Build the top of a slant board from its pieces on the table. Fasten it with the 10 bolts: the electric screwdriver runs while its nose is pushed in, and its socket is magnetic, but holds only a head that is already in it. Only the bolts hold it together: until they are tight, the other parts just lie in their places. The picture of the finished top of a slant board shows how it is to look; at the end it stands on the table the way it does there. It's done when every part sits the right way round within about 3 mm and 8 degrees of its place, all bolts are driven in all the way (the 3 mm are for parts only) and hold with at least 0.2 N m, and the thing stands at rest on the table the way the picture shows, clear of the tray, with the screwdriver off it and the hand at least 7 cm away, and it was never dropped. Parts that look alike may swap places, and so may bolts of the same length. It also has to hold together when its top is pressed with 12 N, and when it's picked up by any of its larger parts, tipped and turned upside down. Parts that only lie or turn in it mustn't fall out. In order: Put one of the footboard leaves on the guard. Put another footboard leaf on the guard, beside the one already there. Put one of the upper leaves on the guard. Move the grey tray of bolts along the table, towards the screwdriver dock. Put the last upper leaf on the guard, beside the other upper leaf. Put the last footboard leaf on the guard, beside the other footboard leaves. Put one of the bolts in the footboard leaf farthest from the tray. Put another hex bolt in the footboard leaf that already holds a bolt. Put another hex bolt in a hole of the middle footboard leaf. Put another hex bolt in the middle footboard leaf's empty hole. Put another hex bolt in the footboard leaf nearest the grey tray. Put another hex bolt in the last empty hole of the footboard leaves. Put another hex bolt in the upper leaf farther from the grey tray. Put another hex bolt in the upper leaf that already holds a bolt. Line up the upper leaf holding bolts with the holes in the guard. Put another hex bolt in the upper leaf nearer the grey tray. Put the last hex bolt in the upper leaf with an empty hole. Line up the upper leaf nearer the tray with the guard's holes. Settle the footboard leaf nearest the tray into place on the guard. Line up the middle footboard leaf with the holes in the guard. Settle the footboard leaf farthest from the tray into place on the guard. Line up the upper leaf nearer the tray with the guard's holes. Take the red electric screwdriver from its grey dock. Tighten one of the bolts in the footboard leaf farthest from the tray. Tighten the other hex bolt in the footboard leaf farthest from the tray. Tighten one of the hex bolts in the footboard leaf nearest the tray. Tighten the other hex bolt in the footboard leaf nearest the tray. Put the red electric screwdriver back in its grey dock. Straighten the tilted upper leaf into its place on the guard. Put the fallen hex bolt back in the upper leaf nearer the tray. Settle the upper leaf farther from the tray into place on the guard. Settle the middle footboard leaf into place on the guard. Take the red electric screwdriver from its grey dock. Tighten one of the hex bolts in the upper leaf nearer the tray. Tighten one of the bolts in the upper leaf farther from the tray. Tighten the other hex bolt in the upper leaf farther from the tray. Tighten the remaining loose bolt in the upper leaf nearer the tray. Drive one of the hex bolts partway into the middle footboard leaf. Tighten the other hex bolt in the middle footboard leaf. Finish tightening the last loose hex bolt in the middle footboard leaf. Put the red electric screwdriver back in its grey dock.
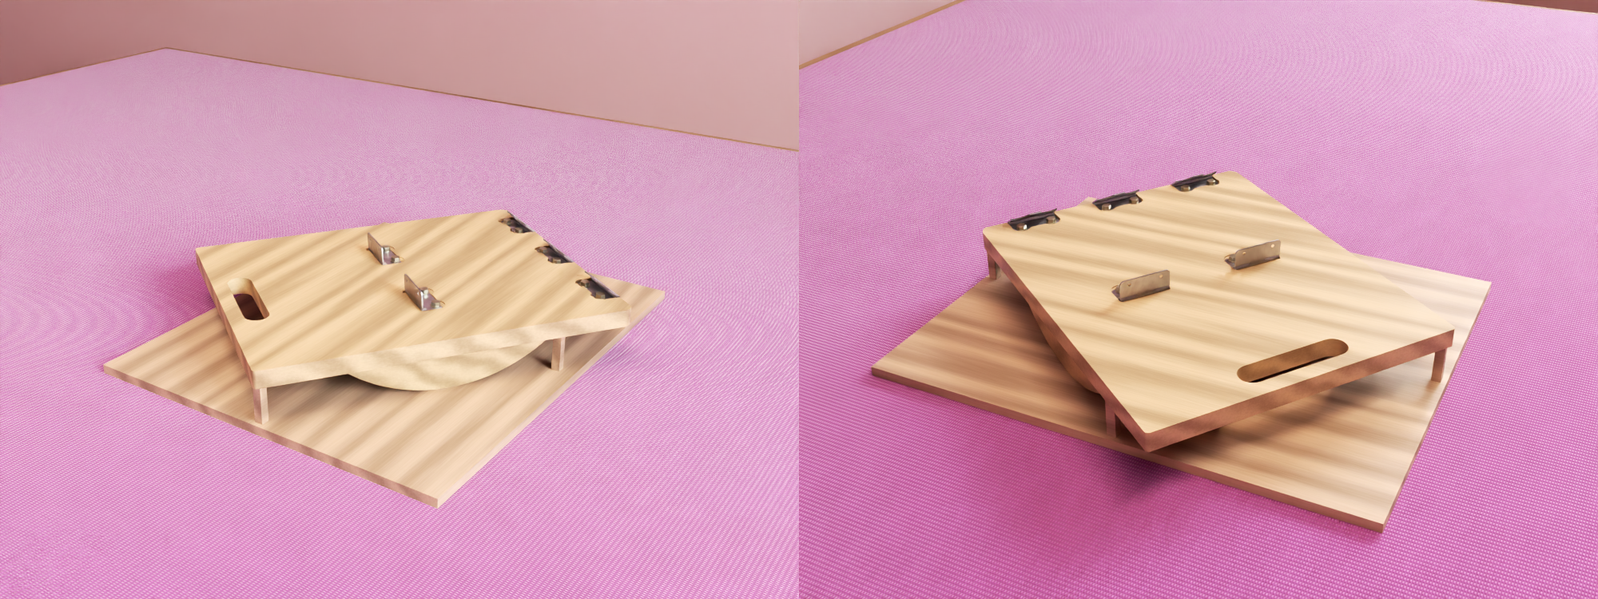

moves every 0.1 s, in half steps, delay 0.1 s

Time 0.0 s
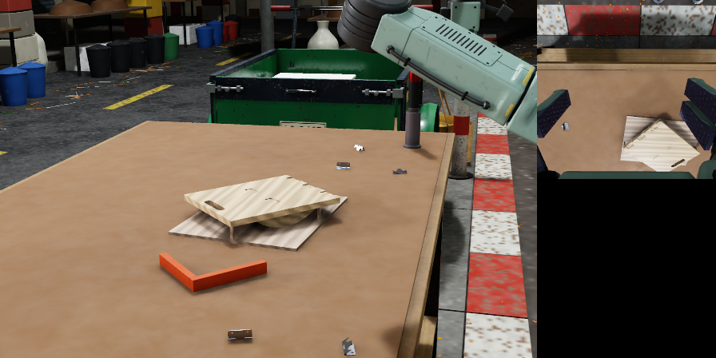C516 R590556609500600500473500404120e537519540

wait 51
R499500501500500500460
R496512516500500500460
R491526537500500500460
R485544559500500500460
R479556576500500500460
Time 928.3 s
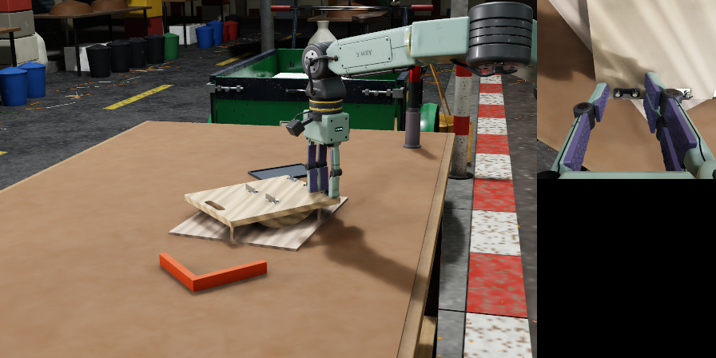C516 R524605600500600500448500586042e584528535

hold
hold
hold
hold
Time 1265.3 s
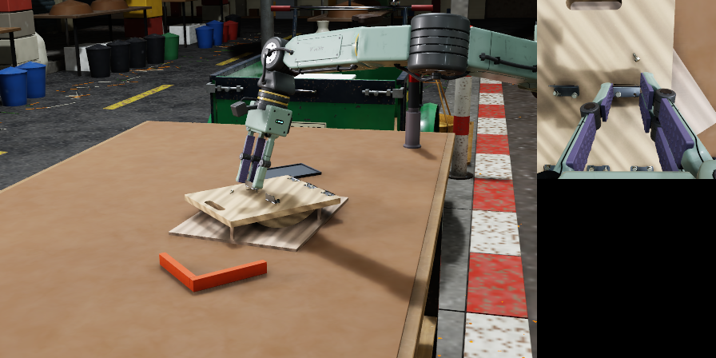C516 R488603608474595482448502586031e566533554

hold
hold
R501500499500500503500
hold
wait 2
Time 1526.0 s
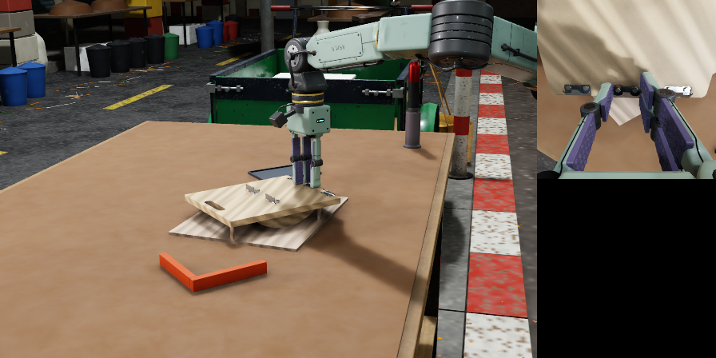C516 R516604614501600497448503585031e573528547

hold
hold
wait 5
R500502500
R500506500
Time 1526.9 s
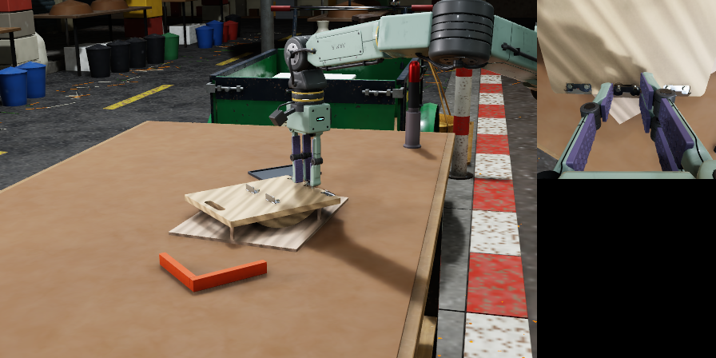C516 R516604614501600497448503585031e573528547

R500508500
hold
hold
hold
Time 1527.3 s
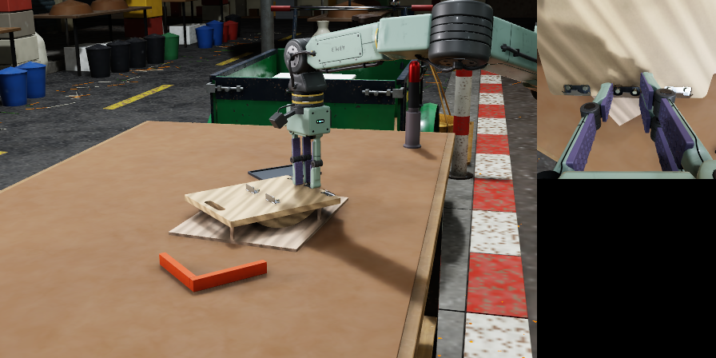C516 R516605614501600497448503585031e572528547

hold
hold
hold
hold
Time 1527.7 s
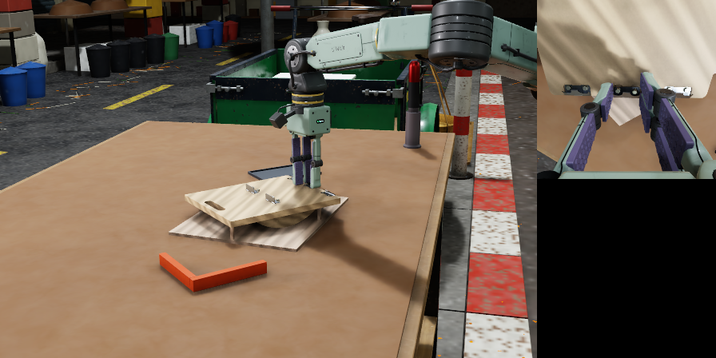C516 R516605614501600497448503585031e573528547

hold
hold
R499498501
R499494501
R500492500
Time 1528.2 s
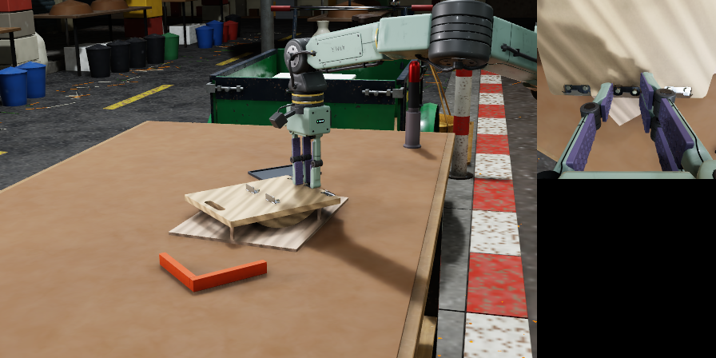C516 R516605614501600497448503585031e572528547

R500494500
hold
hold
hold
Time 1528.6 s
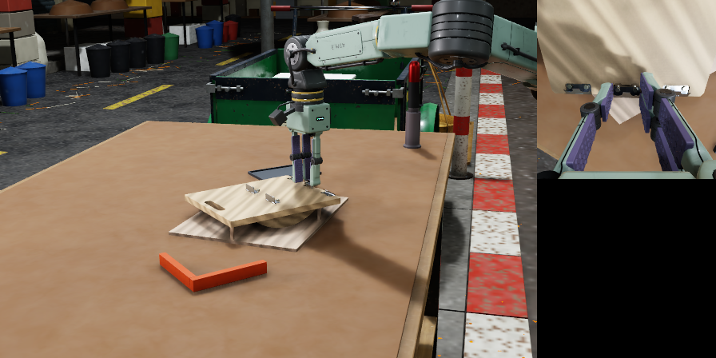C516 R516604614501600497448503585031e573528547

hold
hold
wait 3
R500506500
R500510500
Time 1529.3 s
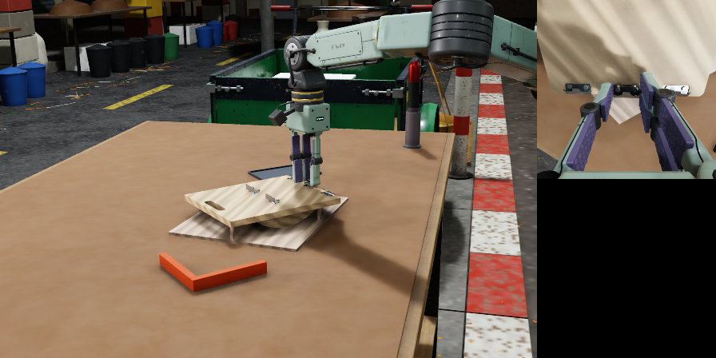C516 R516604614501600497448503585031e573528547

hold
hold
hold
hold
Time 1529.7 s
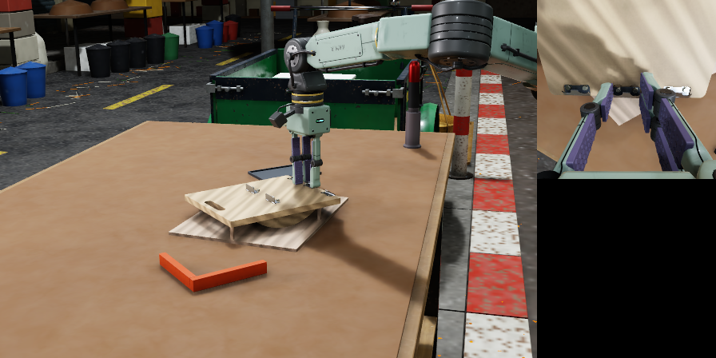C516 R516605614501600497448503585031e572528547

hold
hold
hold
hold
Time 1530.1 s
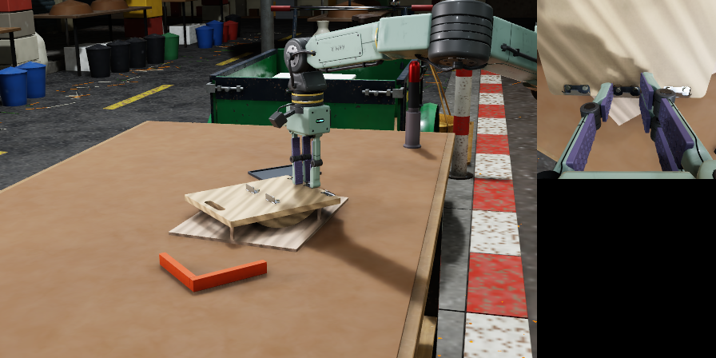C516 R516605614501600497448503585031e572528547

hold
hold
hold
hold
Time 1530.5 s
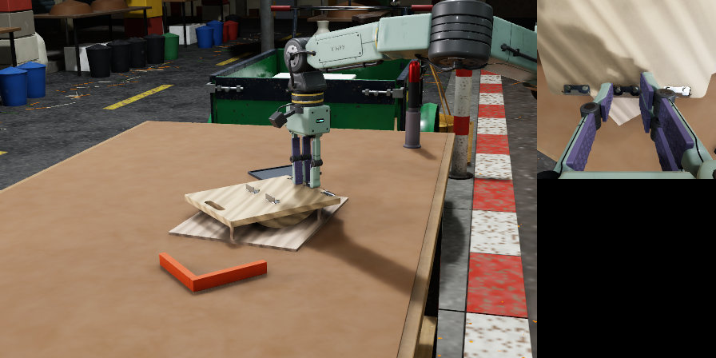C516 R516605614501600497448503585031e572528547

hold
hold
hold
hold
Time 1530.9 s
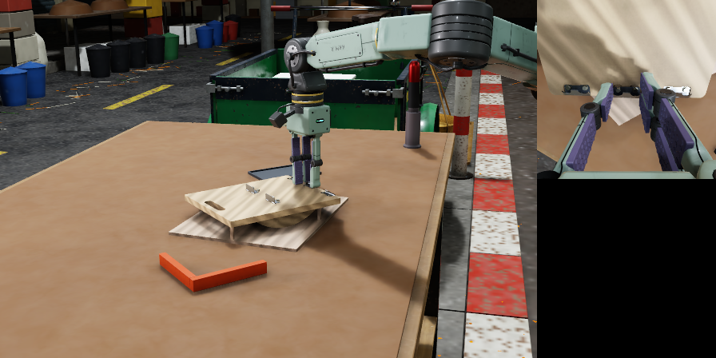C516 R516605614501600497448503585031e572528547

hold
hold
hold
hold
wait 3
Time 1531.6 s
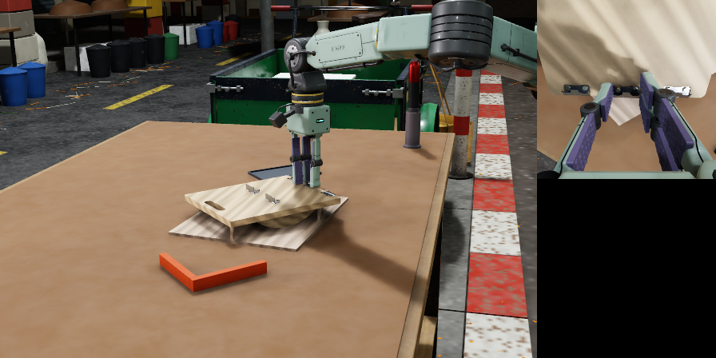C516 R516605614501600497448503585031e572528547

hold
hold
hold
hold
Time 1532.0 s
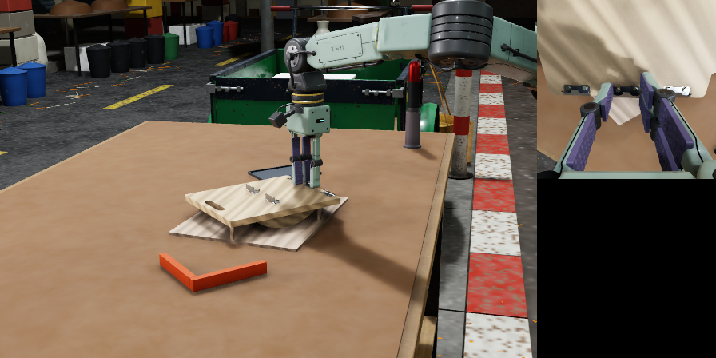C516 R516605614501600497448503585031e572528547

hold
hold
hold
hold
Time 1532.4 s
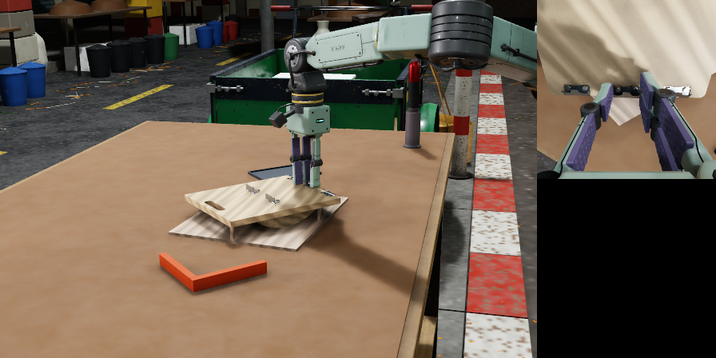C516 R516605614501600497448503585031e572528547

hold
hold
hold
hold
hold
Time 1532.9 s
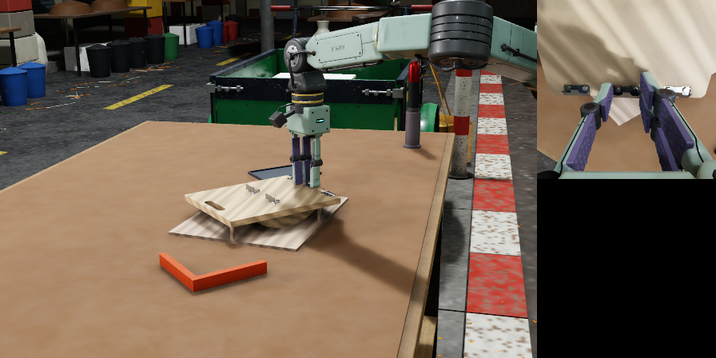C516 R516605614501600497448503585031e572528547

hold
hold
hold
hold
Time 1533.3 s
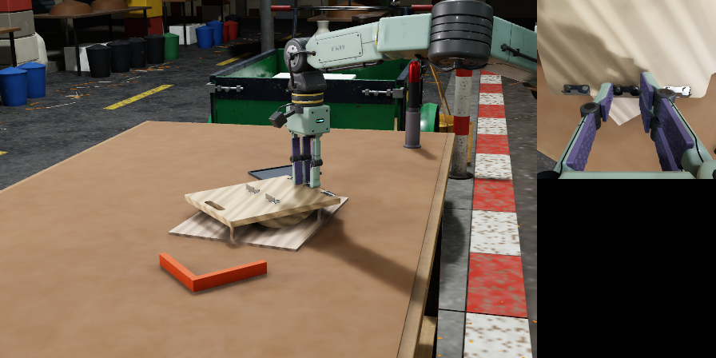C516 R516605614501600497448503585031e572528547

hold
hold
hold
hold
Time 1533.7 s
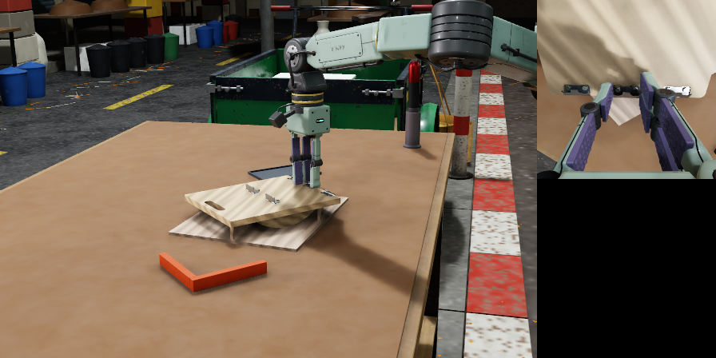C516 R516605614501600497448503585031e572528547

hold
hold
hold
hold
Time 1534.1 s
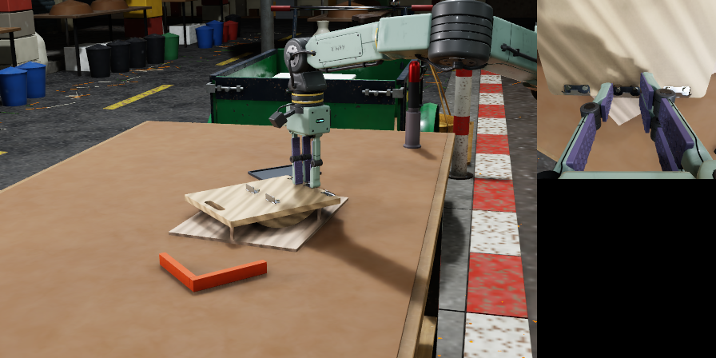C516 R516605614501600497448503585031e572528547

hold
hold
hold
hold
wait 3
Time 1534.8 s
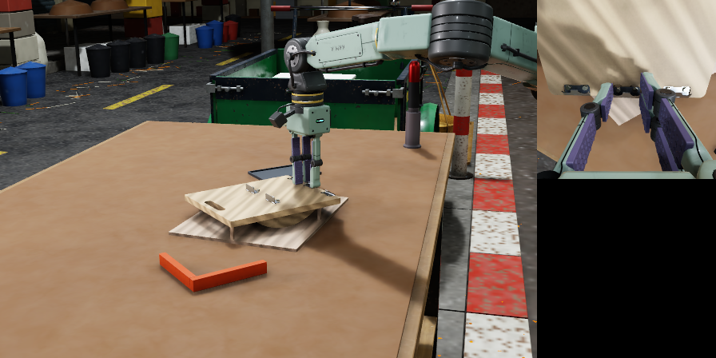C516 R516605614501600497448503585031e572528547

hold
hold
hold
hold
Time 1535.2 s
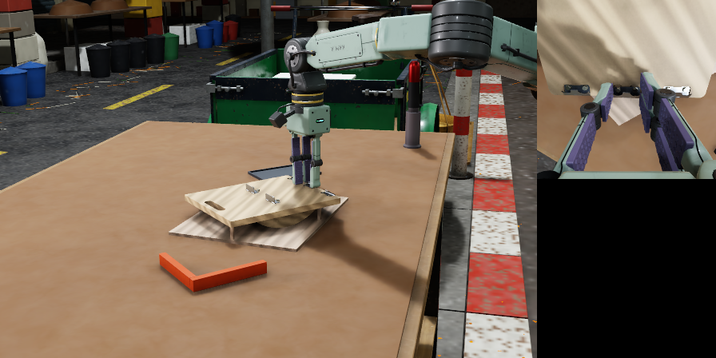C516 R516605614501600497448503585031e572528547

hold
R500502497
hold
hold
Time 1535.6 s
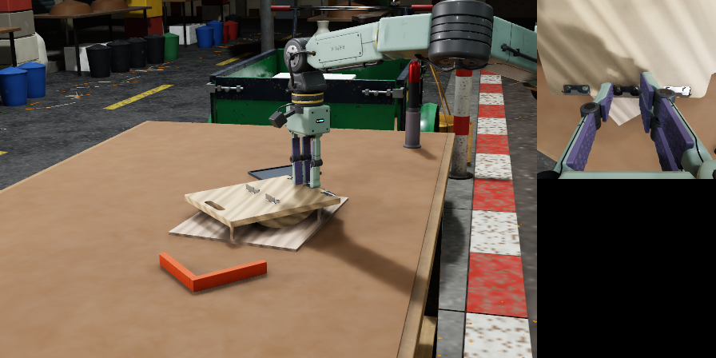C516 R516605614501600497448503585031e573528547

hold
hold
hold
hold
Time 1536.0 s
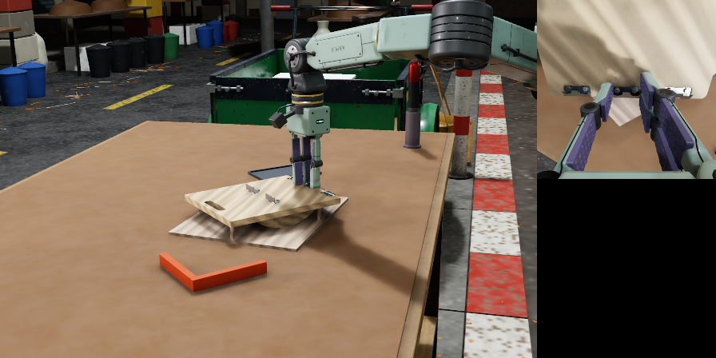C516 R516605614501600497448503585031e573528547

hold
hold
hold
hold
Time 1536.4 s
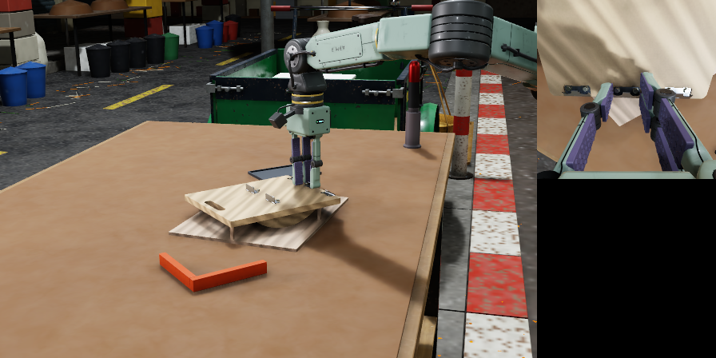C516 R516605614501600497448503585031e573528547

hold
hold
hold
hold
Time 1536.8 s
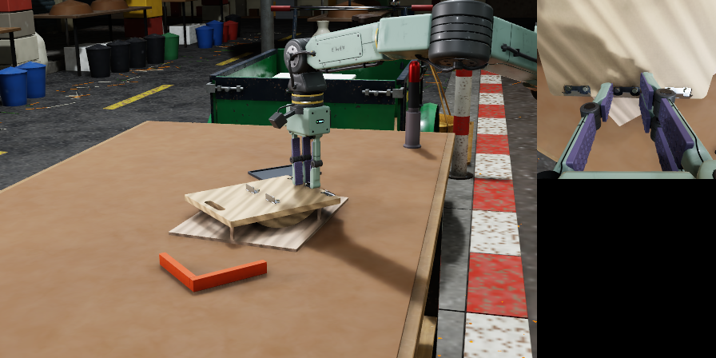C516 R516605614501600497448503585031e573528547

hold
hold
hold
hold
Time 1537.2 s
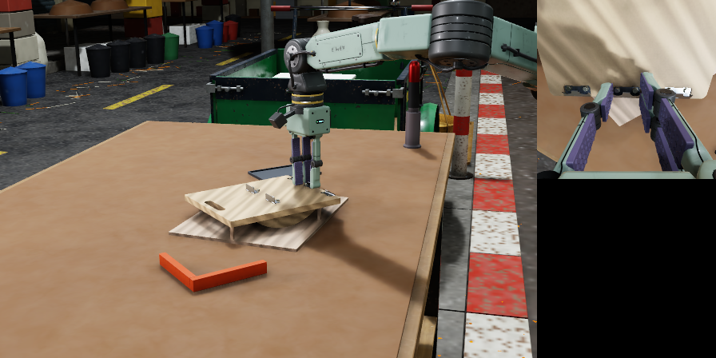C516 R516605614501600497448503585031e573528547

hold
hold
hold
hold
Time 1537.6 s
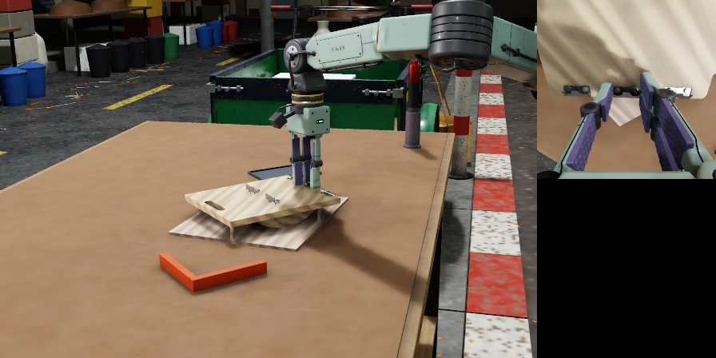C516 R516605614501600497448503585031e573528547

hold
hold
hold
hold
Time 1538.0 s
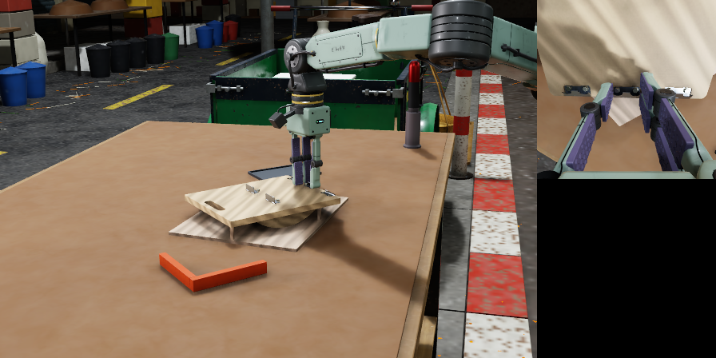C516 R516605614501600497448503585031e573528547

hold
hold
hold
hold
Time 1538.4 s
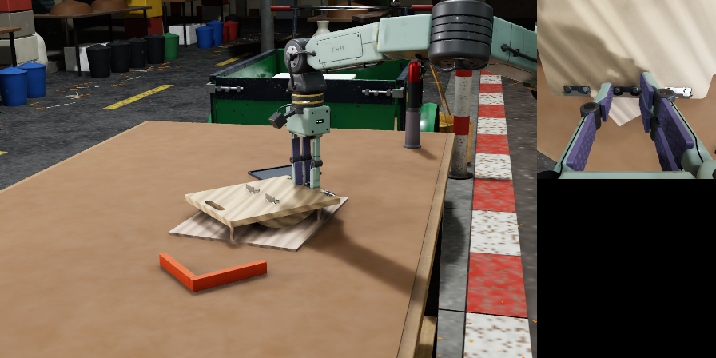C516 R516605614501600497448503585031e573528547

hold
hold
hold
hold
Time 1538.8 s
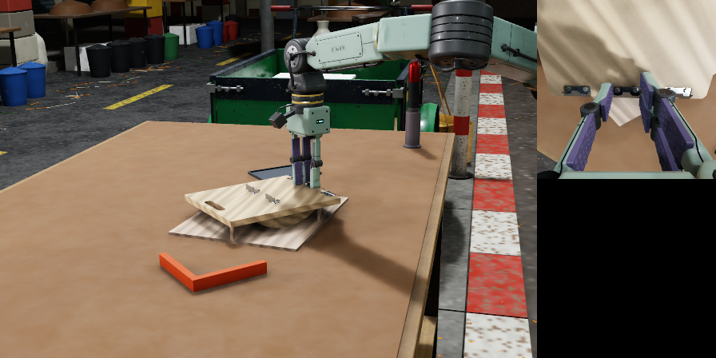C516 R516605614501600497448503585031e573528547

hold
hold
hold
hold
hold
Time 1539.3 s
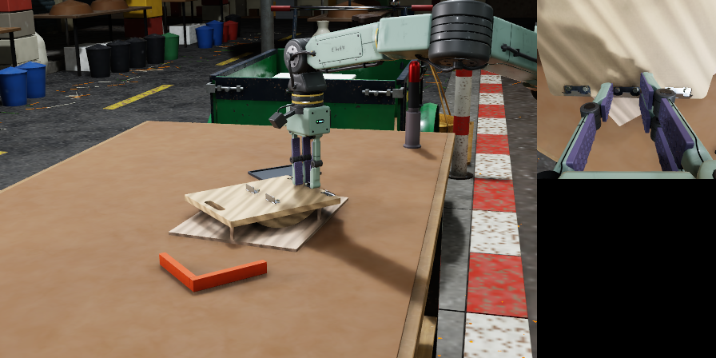C516 R516605614501600497448503585031e573528547

hold
hold
hold
hold
hold
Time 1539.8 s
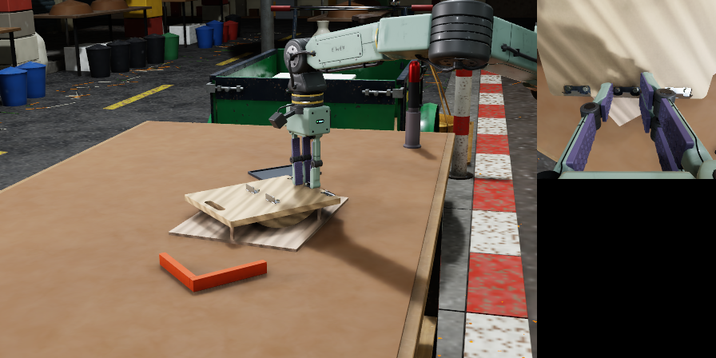C516 R516605614501600497448503585031e573528547

hold
hold
hold
hold
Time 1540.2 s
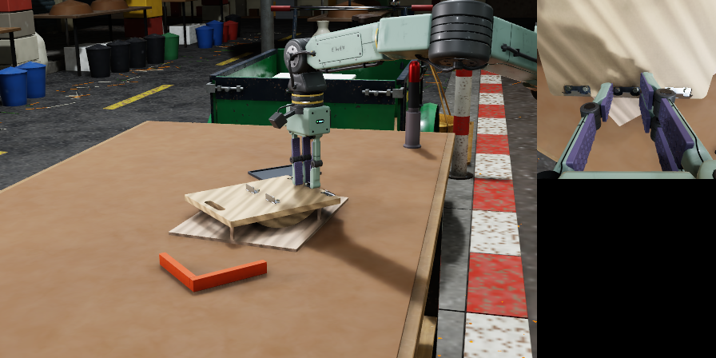C516 R516605614501600497448503585031e573528547

hold
hold
hold
hold
hold
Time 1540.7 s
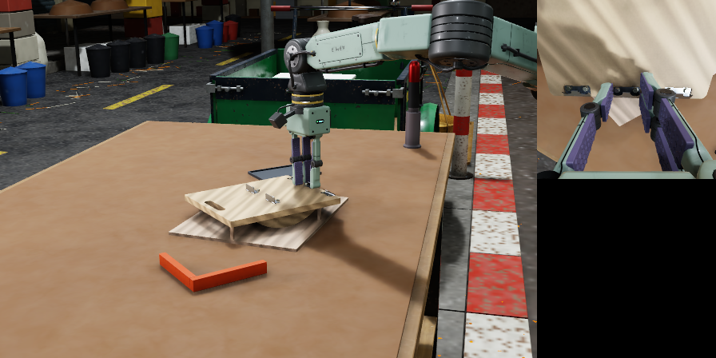C516 R516605614501600497448503585031e573528547

hold
hold
hold
hold
hold
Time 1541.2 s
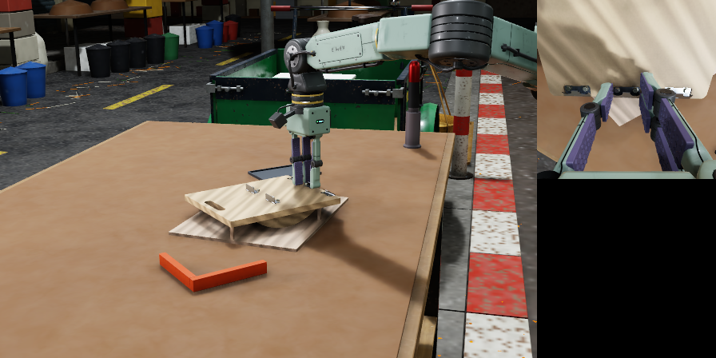C516 R516605614501600497448503585031e573528547

hold
hold
hold
hold
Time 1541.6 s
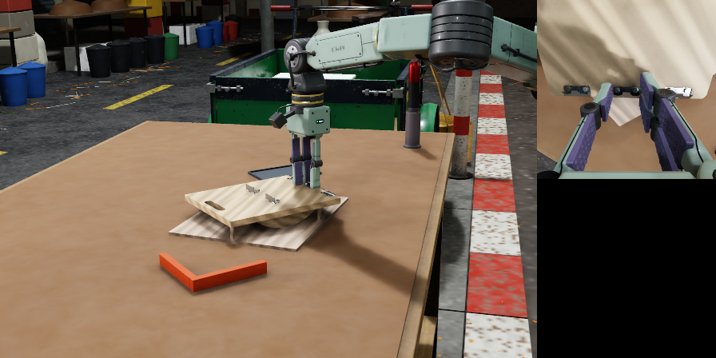C516 R516605614501600497448503585031e573528547

R500502500
hold
R500502500
R500502500
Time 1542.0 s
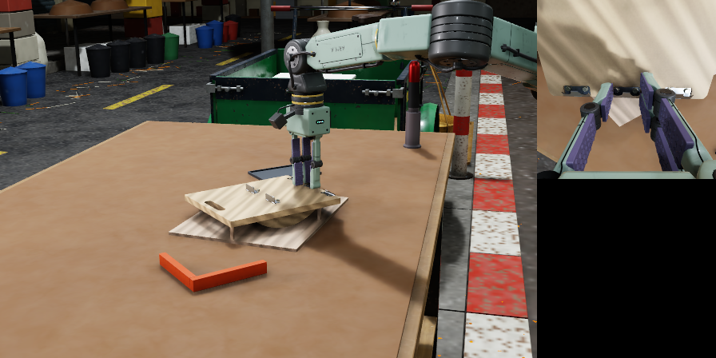C516 R516605614501600497448503585031e572528547

hold
hold
hold
hold
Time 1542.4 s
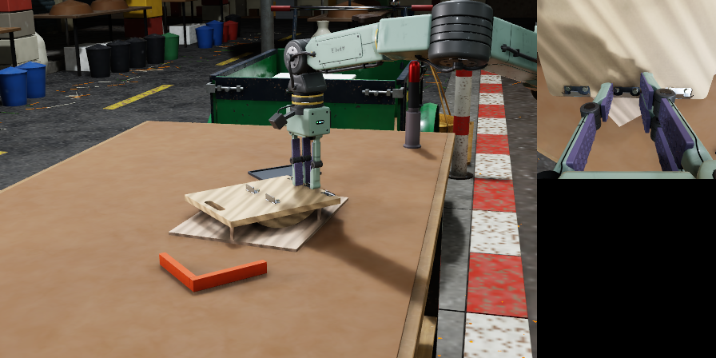C516 R516605614501600497448503585031e572528547

hold
hold
hold
hold
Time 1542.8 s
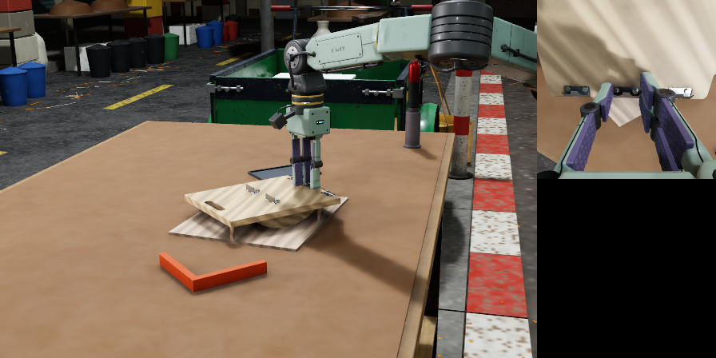C516 R516605614501600497448503585031e572528547

hold
hold
hold
hold
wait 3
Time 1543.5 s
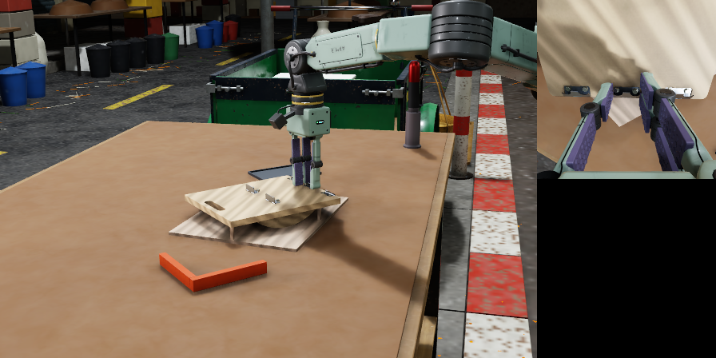C516 R516605614501600497448503585031e572528547

hold
hold
hold
hold
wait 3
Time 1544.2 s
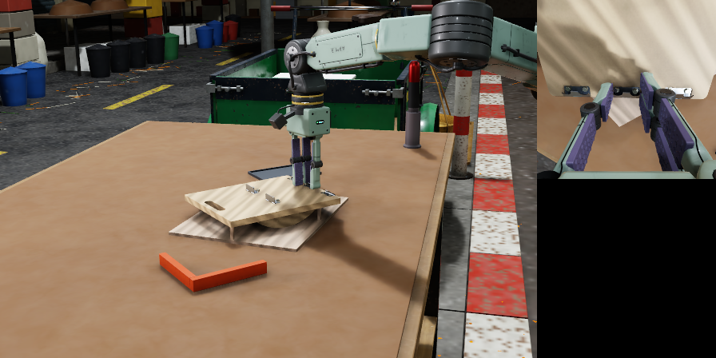C516 R516605614501600497448503585031e572528547

hold
hold
hold
hold
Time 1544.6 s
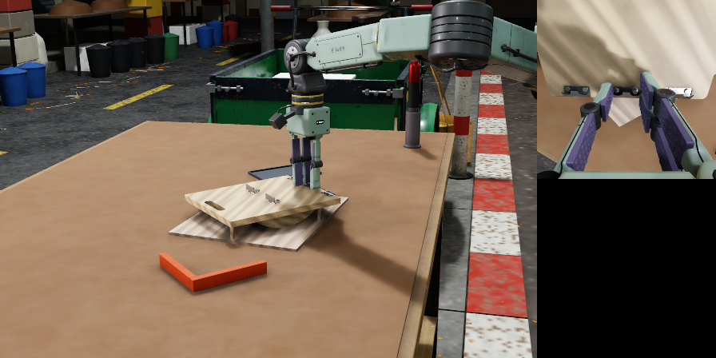C516 R516605614501600497448503585031e572528547

hold
hold
hold
hold
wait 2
